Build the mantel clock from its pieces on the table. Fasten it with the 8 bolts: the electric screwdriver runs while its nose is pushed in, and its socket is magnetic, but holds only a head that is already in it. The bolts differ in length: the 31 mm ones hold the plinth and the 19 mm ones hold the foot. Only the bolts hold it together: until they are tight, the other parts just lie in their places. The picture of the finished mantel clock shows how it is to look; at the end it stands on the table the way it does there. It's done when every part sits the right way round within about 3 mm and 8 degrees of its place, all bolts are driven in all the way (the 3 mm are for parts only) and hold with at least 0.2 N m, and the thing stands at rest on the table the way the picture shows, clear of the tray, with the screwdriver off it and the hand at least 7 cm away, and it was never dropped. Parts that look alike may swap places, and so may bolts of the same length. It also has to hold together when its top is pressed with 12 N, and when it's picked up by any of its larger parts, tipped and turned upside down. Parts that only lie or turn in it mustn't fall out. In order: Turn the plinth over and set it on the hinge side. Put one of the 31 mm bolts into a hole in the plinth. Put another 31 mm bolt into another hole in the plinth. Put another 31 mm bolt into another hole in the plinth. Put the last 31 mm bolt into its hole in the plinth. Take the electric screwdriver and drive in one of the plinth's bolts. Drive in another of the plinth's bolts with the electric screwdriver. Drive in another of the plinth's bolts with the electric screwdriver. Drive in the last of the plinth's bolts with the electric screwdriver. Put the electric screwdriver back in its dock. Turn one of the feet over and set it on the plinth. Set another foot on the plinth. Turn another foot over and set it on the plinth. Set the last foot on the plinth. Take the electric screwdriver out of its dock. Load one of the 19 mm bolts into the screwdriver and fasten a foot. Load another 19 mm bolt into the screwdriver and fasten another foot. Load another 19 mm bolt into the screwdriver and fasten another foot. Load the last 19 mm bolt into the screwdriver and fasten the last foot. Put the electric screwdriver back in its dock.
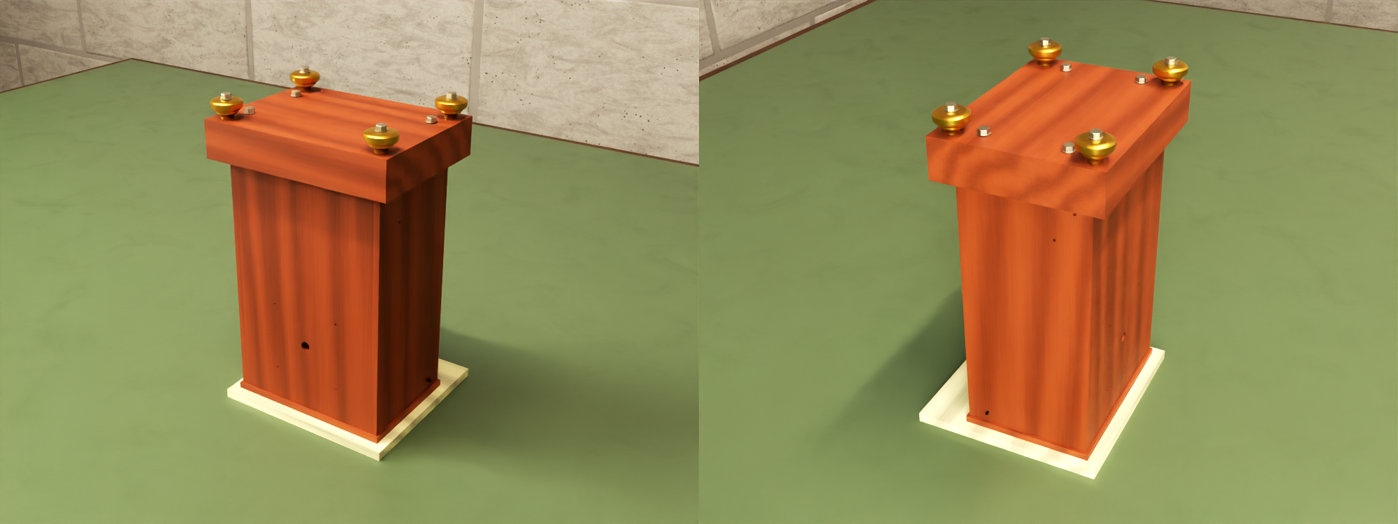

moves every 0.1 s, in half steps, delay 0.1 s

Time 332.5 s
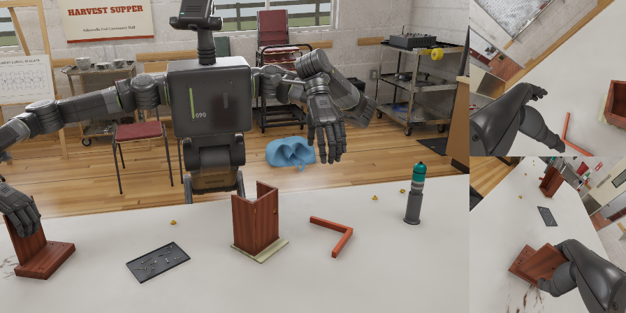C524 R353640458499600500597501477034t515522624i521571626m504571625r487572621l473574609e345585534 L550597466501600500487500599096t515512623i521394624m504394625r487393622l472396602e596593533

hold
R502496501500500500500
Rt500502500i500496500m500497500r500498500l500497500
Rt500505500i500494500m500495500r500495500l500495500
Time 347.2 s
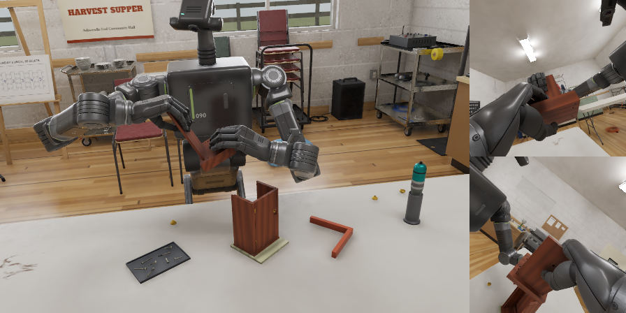C524 R464580476563575520572434522000t515539623i516555624m504554624r487552622l473553609e365589506 L487597478414541531547587515038t515479624i521427625m504426626r488427622l472425609e552637529

Lt502477494i500513498m500507498r500504500
Lt502475491i499515496m500509497
Lt501484495i499509498m500506499r500504500l500503500
Ri503483492 Li500510497r500504499l500504500
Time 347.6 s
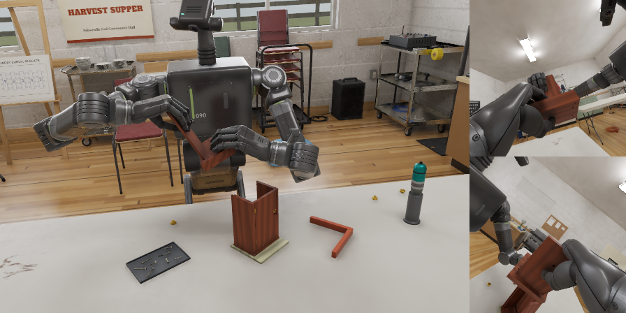C524 R464580476563575520572434522000t515540623i516555624m504554624r487552622l473553609e365589506 L487597478414541531547587515019t516467622i521433625m504431624r488430622l472429609e552637529

Rm500497499r500499500 Lt502481493i500513496m500506499r500505499l500502500
Lt502479492l501502500
Ri503482492 Lt502477491i499514496m500506498
Rr500500499
Ri502482492 Lt502476491m501506498
Ri497483492 L501498503502500501500t503476491l500502499
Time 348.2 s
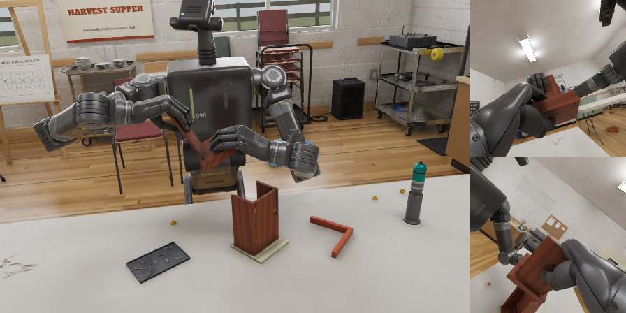C524 R464580476563575520572434522000t516539623i523555625m504554624r487552622l473553609e365589506 L487597478414541531547587515019t515468623i521434625m504433624r487432622l473431610e552637529

Ri495484492r500499500
Ll499501500
Ri499483492
Ri502482492r501498499
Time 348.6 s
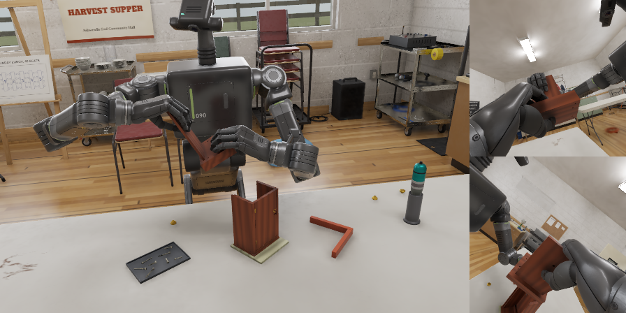C524 R464580476563575520572434522000t514539623i517555624m504554625r487553622l473553609e365589506 L487597478414540532546587515019t516467623i520434625m504433624r487432622l472431609e552637529

Ll500502500
R503498504t500514495i497490496m500499499r500499500
Rt498502499i494498499m500501500r499500500
Rt497500500i494501500r499501500l500501500
